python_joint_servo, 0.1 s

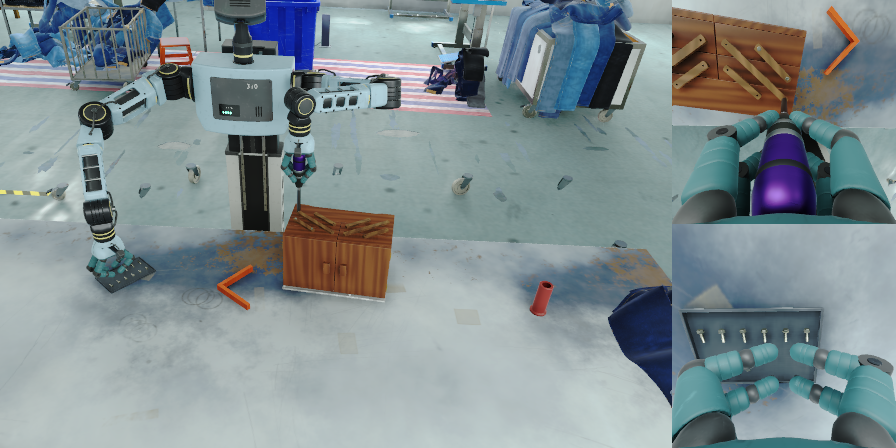R joints 76 46 -109 67 -87 58 -117, 534 -338 780, 3 3 -100, 75 -66 0, 10, tips 19 -13 109, 19 13 109, -19 13 109, -19 -13 109. L joints 111 56 -97 115 -76 94 -32, 422 205 1082, 0 0 -100, 0 -100 0, 9, tips 18 13 130, 19 -13 130, -19 -7 129, -19 6 130. Torso joints 726. Base. Camera 1777 289 1832, -83 2 -56, -1 100 5
right.servo_j([1.327, 0.801, -1.904, 1.162, -1.512, 1.004, -2.048])
right.gripper.move(0.010)
right.move_thumb(0.019, -0.013, 0.109)
right.move_index(0.019, 0.013, 0.109)
right.move_middle(-0.019, 0.013, 0.109)
right.move_ring(-0.019, -0.013, 0.109)
left.servo_j([1.930, 0.981, -1.694, 2.000, -1.321, 1.644, -0.554])
left.gripper.move(0.009)
left.move_thumb(0.018, 0.013, 0.130)
left.move_index(0.019, -0.013, 0.130)
left.move_middle(-0.019, -0.007, 0.129)
left.move_ring(-0.019, 0.006, 0.130)
torso.move(0.726)
base.move(0.000, 0.000, 0.000)

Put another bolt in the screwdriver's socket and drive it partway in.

right.servo_j([1.327, 0.802, -1.904, 1.163, -1.512, 1.005, -2.047])
right.gripper.move(0.009)
left.servo_j([1.930, 0.982, -1.692, 1.998, -1.314, 1.649, -0.557])
left.gripper.move(0.000)
left.move_thumb(0.016, -0.013, 0.114)
left.move_index(0.024, 0.028, 0.095)
left.move_middle(-0.012, 0.017, 0.113)
left.move_ring(-0.012, -0.021, 0.111)
